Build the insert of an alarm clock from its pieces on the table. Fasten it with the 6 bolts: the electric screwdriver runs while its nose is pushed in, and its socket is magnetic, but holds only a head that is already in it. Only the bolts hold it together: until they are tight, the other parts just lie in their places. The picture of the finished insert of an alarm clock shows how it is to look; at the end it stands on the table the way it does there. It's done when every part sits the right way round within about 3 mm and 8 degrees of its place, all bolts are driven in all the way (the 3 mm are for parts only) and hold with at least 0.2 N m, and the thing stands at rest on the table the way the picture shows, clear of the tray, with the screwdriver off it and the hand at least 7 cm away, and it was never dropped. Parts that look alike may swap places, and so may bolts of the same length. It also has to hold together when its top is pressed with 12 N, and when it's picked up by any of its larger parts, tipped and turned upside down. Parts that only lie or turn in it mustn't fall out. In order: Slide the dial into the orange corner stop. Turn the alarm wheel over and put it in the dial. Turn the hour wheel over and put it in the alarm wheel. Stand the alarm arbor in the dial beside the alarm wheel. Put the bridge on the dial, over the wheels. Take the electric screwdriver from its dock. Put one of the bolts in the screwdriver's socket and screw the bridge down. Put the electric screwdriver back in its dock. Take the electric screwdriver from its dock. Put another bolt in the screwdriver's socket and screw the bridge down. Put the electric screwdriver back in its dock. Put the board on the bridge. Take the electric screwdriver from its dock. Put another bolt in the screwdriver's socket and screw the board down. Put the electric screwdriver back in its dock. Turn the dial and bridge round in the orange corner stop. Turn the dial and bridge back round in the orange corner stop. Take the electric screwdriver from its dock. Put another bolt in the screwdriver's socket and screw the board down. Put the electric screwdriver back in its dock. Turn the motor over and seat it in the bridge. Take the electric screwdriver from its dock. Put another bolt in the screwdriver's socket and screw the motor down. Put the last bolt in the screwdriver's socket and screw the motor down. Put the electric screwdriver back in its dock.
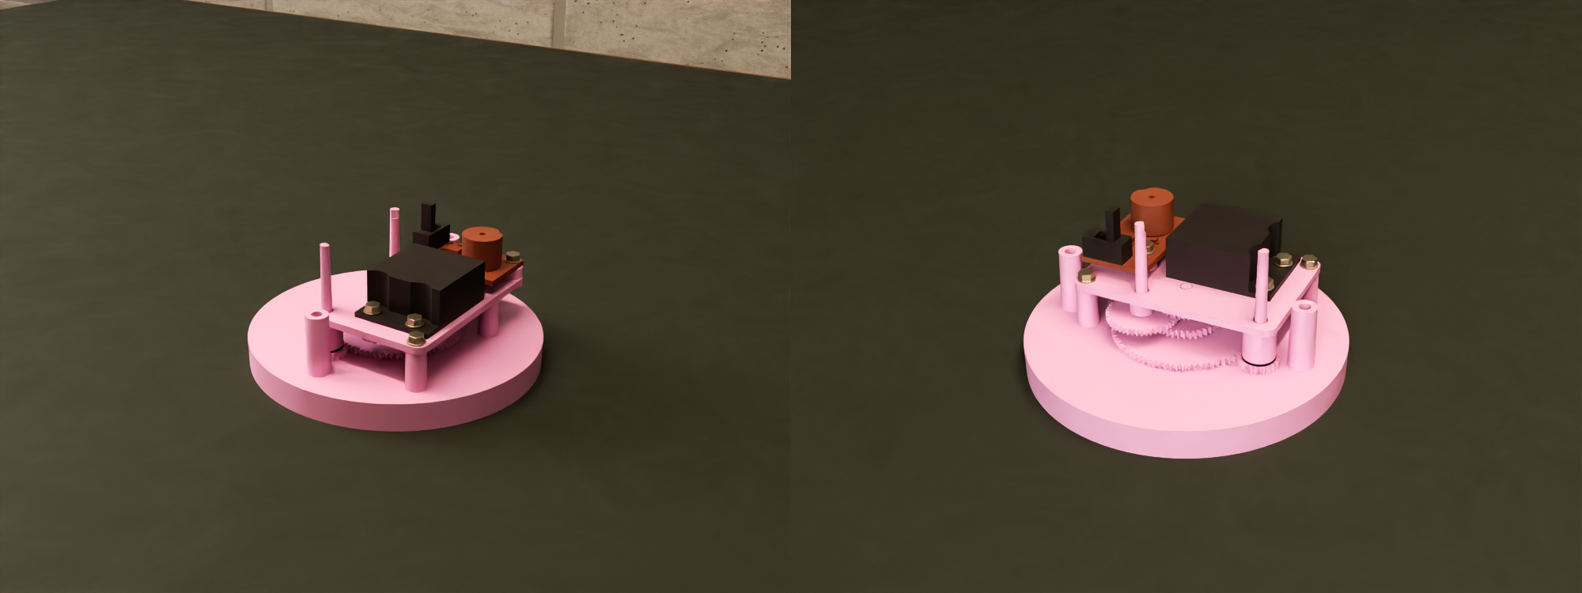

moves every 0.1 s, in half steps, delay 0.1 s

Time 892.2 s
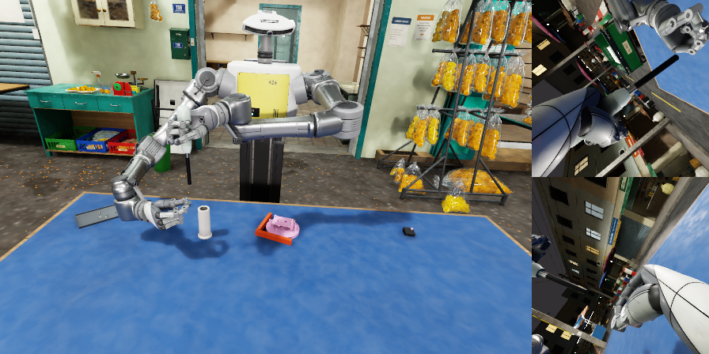C526 R448611433595475519521504402000t519545622i520556623m507548568r489546560e384609535 L448556418491506401598485490000t519449633i517435634m507457581r490462575e564553479

Rt501508496 Lt500498499
Rt501508497 Lt500498499
Rt501508497i500493496 Lt500498499
Rt501508497 Lt500498499
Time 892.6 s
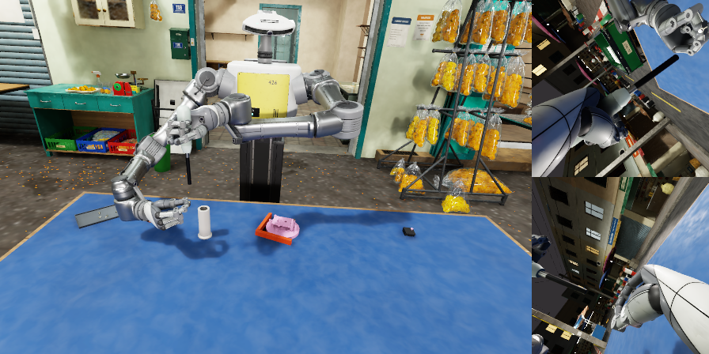C526 R448611433595475519521504402000t519545622i521556623m507548568r489546560e384609535 L448556418491506401598485490000t519449633i517435634m507457581r490462575e564553479

Lt500498500
Rt501508496
Rt501508496 Lt500498499
Rt501508496 Lt500498499
Rt501508496 Lt500498499
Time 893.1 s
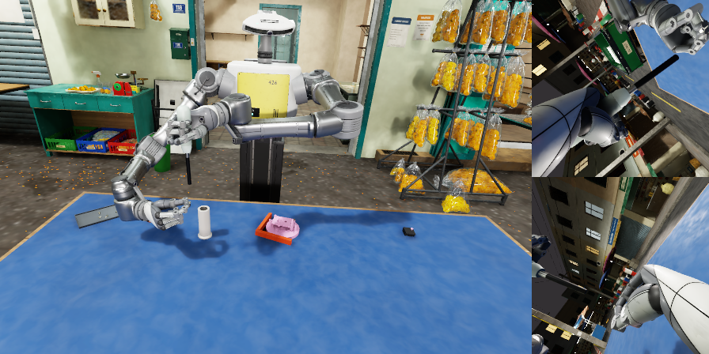C526 R448611433595475519521504402000t519545622i520556623m507548568r489546560e384609535 L448556418491506401598485490000t519449633i517435634m507457581r490462575e564553479

Rt501508496 Lt500498499
Rt501508496 Lt500498499
Rt501508496 Lt500498499
Rt501508496
Rt501508496 Lt500498500
Rt501508496
Rt501508496 Lt500498499
Lt500498499
Lt500498499
Lt500498499
Lt500498499
Lt500498499
Lt500498500
hold
Lt500498499
Lt500498499
Lt500498499
Lt500498499
Lt500498499
Lt500498499
Lt500498500
